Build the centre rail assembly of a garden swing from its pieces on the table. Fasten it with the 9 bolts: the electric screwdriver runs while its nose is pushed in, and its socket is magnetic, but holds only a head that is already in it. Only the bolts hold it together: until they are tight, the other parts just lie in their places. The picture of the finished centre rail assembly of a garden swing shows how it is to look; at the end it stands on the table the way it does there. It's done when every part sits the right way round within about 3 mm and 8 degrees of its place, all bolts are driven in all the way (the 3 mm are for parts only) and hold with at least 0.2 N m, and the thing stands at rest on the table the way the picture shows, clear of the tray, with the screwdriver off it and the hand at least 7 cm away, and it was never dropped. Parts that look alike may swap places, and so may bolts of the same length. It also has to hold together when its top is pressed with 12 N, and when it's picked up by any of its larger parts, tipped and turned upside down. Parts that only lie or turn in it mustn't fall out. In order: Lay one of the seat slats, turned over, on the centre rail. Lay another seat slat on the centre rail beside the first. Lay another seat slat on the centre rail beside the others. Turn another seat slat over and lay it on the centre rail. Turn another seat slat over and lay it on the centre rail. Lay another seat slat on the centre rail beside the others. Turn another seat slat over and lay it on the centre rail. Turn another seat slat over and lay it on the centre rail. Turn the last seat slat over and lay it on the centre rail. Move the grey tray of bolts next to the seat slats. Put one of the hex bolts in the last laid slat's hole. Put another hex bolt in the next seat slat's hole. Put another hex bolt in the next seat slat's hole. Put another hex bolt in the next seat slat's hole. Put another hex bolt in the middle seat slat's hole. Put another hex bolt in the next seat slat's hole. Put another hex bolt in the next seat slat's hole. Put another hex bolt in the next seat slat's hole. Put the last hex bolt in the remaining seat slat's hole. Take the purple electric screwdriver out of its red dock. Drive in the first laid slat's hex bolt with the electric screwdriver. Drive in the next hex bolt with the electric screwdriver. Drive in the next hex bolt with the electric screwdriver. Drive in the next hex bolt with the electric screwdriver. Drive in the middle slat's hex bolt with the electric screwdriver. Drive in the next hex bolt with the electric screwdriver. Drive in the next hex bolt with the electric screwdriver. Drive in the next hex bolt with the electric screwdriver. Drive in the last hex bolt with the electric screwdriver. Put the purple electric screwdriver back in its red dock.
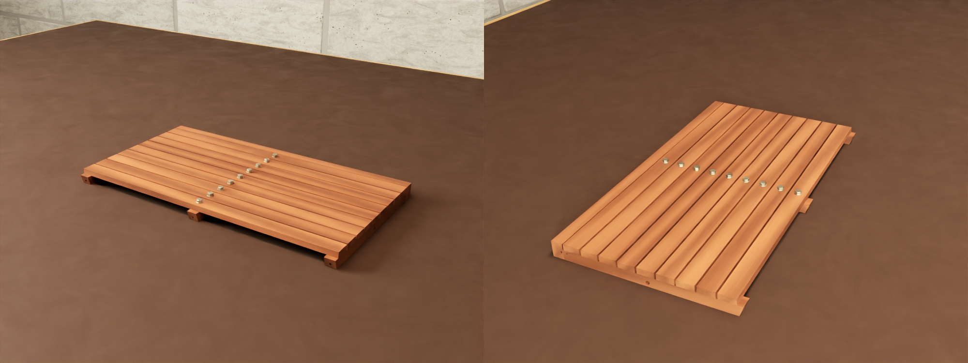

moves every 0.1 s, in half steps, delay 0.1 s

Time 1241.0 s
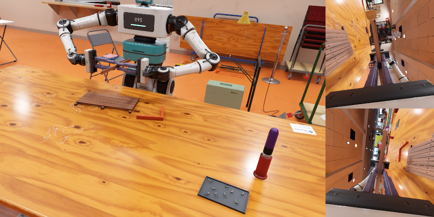C526 R439598570595498468502600499026e343563653 L441595569406502534498400501015e572584579

R518500493
R513500495
R509500498
R506500499
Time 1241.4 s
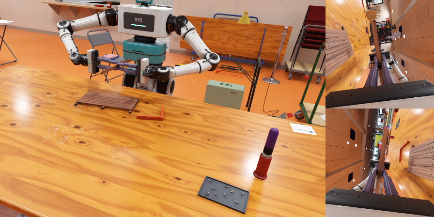C526 R442598568595498468502600499026e344564650 L441595569406502534498400501015e572584579

R506500499
R504500499
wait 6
R500500500
R498500500
R496500501
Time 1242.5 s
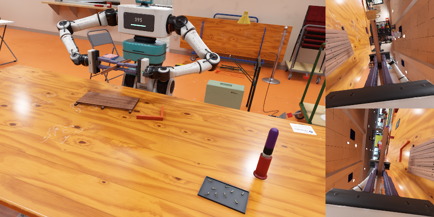C526 R443598568595498468502600499026e344565650 L442595569406502534498400501015e572584579

hold
hold
R500500500500500500474
hold
hold
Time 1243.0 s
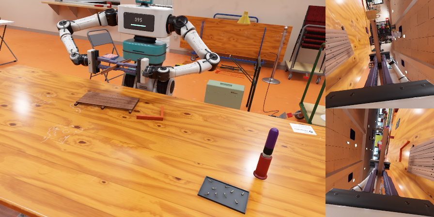C526 R442598568595498468502600499026e344565650 L441595569406502534498400501015e572584579

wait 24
L500500500500500500515
hold
hold
hold
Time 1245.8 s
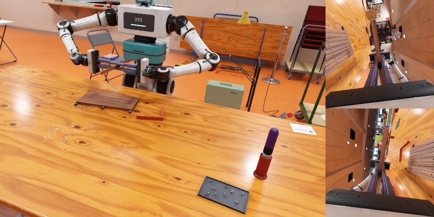C526 R442598568595498468502600499015e344565650 L441595569406502534498400501015e572584579

hold
hold
R496500501 L506500499
R485500503504500503500 L522500492
R475502503507500504500 L538500485
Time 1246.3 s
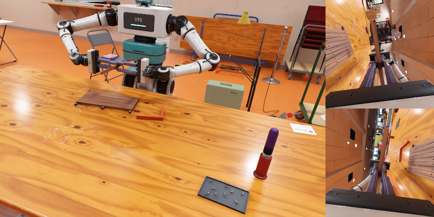C526 R442598568595498468502600499015e344565650 L442595569406502534498400501030e572584579

R474508497513500507500 L549502482496500497500
R480514488518500510500 L553504480493500492500
R490520481525502515500 L550504484488502487500
R497522475531504519500 L544506487483502484500
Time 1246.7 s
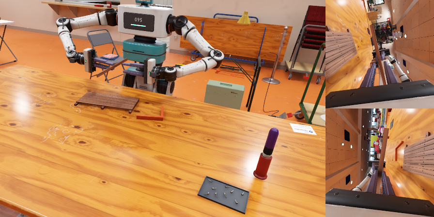C526 R437599568594506468497600509015e342560651 L452596565406506533495400504030e579579581

R500522471533506519500 L537508489480502479500
R500524471533506519500 L534508493477504475500
R498524471533508519500 L532508492475504472500
R496522471531508519500 L532508492475504472500
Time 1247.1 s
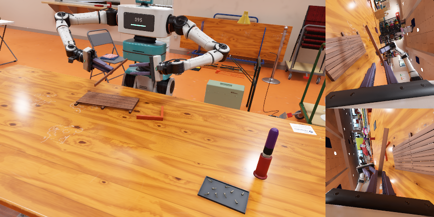C526 R436604562591527468484593533015e344550643 L461598563409526532480404519030e585570582

R497522473531510519500e525436450 L532506494475506472500
R497522473531512519500 L534506495475508472500
R495520473530512521500 L536506493475508472500
R495522473530514521500 L535506491477508473500
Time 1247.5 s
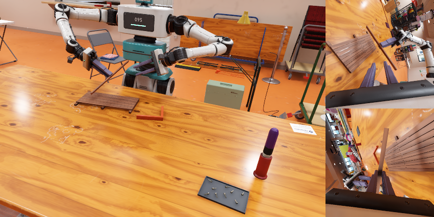C526 R435609556583547471475579556015e349537632 L468599562418550529461416538030e587561581

R494522472528516520500e544448454 L535506491477510473500
R494520472527516520500e543460458 L537504491477510473500
R494520472526516522500e545466458 L537504491477510473500
R495520473526518522500e549470459 L537504491479512471500
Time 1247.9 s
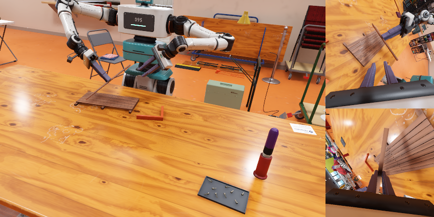C526 R434614550572565474472561574015e358526622 L476601560433571523449434555030e588556580

R495520473526520522500e553474460 L536504493481514472500
R493520474524520521500e555478462 L537504491481514472500
R493518474522522523500e554484464 L537504491482512470500
R493518474522522523500e554490464 L537502491482514470500
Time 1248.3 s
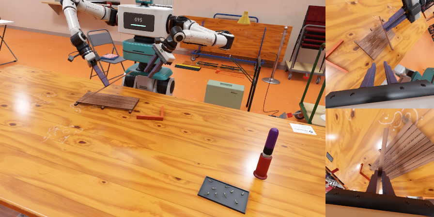C526 R433618544556580480475540588015e370521613 L485602558452587516442456569030e585554577

R495518473520522523500e556496465 L537500491482514470500
R495520474520522523500e556504465 L539500490484514470500
R495518474518524522500e556512467 L539500492486516469500
R494516472516524524500e556520469 L539500492486514469500
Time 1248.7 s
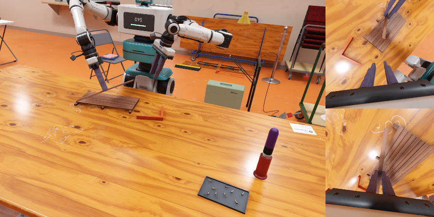C526 R431622539538591486485521597015e382520605 L493603556475597507443480579030e581552573

R493518474515524526500e556530469 L535500491487512473500
R495516474515524526500e557536471 L528498492490510478500
R493518474513524525500 L519500496495508485500
R493522476510522522500e558546475 L511500498498506491500
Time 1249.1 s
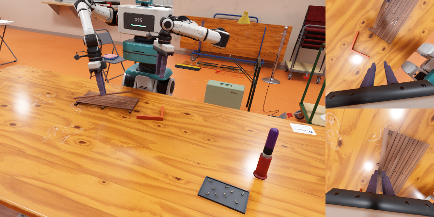C526 R430626533518598492501508600015e395527599 L501603554496600499448499586030e576551568

R496526481507518518500 L506500499499502496500
R497532485505514513500e535552487 L500500500498500498500
R498532491502508509500
R498532498e507536497
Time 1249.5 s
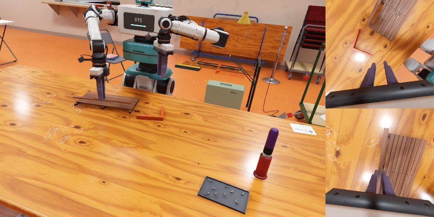C526 R429631528503600498514502599015e406538594 L503603554501600498450502587030e575549568

R502526498500500502500
R500514498
R500504500 L500498500
hold
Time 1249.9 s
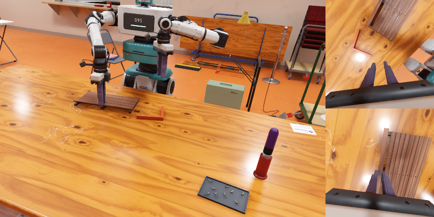C526 R429636528501600498516502599015e408543594 L503603554501600497450503587030e575550567

hold
hold
hold
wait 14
R501504504e489504502
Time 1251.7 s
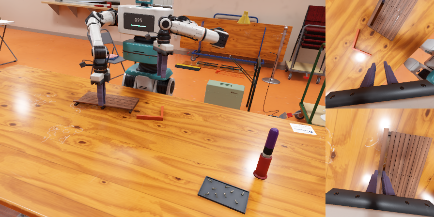C526 R429637528501600498516502599015e408544594 L503603554501600497450503587030e575550567

R502510511
R502512511
R501508506e487504501
R501508504
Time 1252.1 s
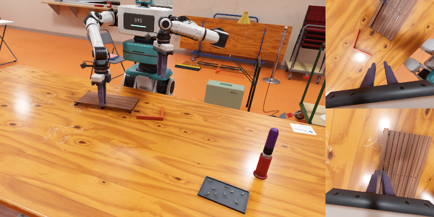C526 R430639529501600498516502599015e406544594 L503603554501600497450503587030e575551567

R500506502
R500504500e494510501
R500502500 Le502496500
hold
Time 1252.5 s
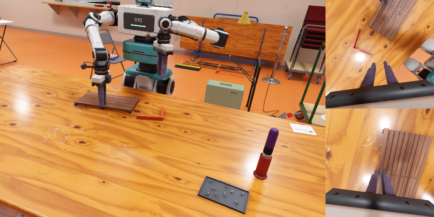C526 R430640530501600498516502599015e404546594 L503603554501600497450503587030e575551567

R500500500
hold
hold
hold
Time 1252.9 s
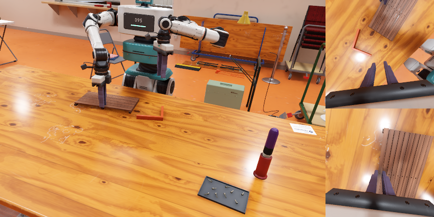C526 R430640530501600498516502599015e404546594 L503603554501600497450503587030e575550567

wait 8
R500498500
R498498500
hold
R500502502
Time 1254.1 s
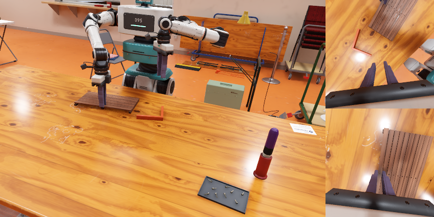C526 R429640530501600498515502599015e404546594 L503603554501600497450503587030e575550567

R500502502
hold
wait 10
R500500500500498500500
hold
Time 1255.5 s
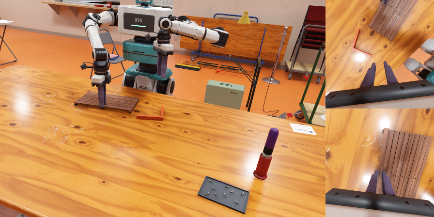C526 R429640530501600498516502599015e404546594 L503603554501600497450503587030e575550567

hold
R502500500
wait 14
R500500500500500500515
R500500500500500500506
hold
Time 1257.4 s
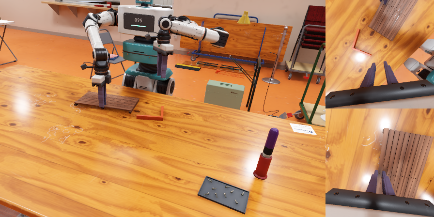C526 R430640530501600498515502599015e404546594 L503603554501600497450503587030e575550567

hold
R500498500500500500510
R498484500
R498468500500500500523
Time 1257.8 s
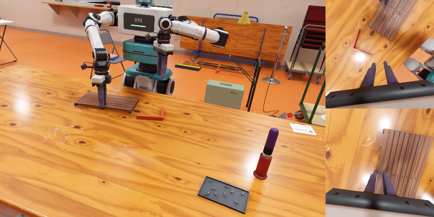C526 R430640530501600498515502599021e404546594 L503603554501600497450503587030e575550567

R500464500
R500466498
R502478500
R500492500
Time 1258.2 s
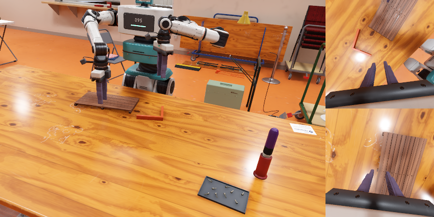C526 R429633530501600498515502599044e402541595 L503603554501600497450503587030e575550567

hold
hold
hold
hold
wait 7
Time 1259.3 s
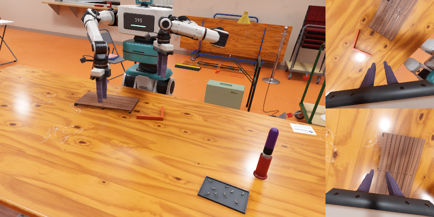C526 R429632530501600498515502599044e402540595 L503603554501600497450503587030e575550567

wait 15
R511502498500500500491
R534510495
R555518491500500500483
R564524489e556542495
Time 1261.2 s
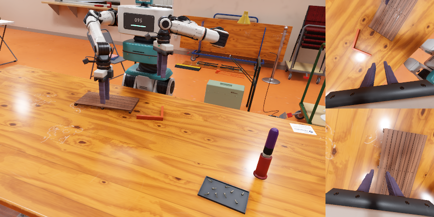C526 R434633529501600498515502599034e405542594 L503603554501600497450503587030e575550567

R555526491 Le500500500
R532522494e535532501
R511516496
R504516501
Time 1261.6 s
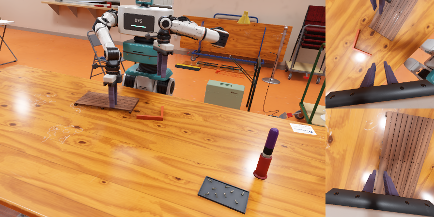C526 R444638528501600498515502599027e417550594 L503603554501600497450503587030e575550567

R502508498498500500503
R500506500
R498504498500500500500e504514503
hold
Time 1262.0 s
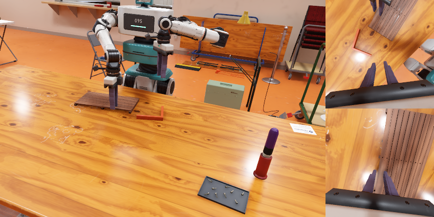C526 R444640528501600497515503599027e417552594 L503603554501600497450503587030e575550567

hold
R500502500500498500496
hold
hold
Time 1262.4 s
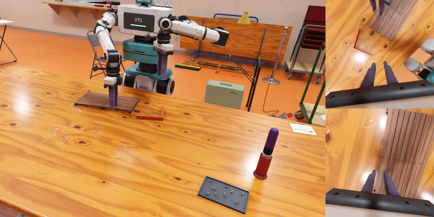C526 R444640528502600498514502599030e418554594 L503603554501600497450503587030e575549568

R500502500500500500506
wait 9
R498504500
R498506500
hold
hold
hold
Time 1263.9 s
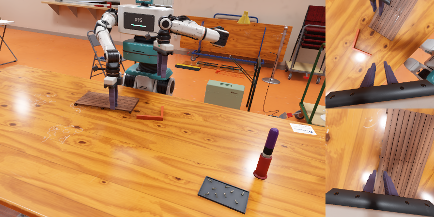C526 R444640528502600498514502599026e418554594 L503603554501600497450503587030e575549568

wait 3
R498504500
R498500500
R498498500
hold
hold
R500500500500500500490
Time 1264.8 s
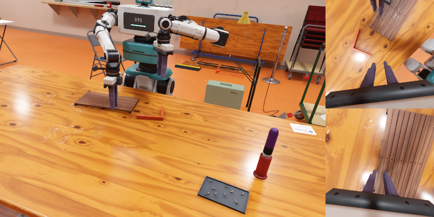C526 R444640528502600498514502599026e417553594 L503603554501600497450503587030e575549568

hold
hold
hold
R500500500500500500508
hold
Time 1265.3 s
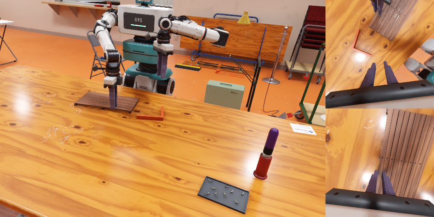C526 R444640528502600498514502599016e417553594 L503603554501600497450503587030e575549568

hold
hold
R500500500500500500504
R500494500
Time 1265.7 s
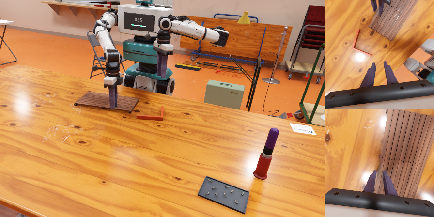C526 R444640528502600498514502599028e417553594 L503603554501600497450503587030e575549568

R498484500500500500507
R487478501
R471476504500500500506
R456478505
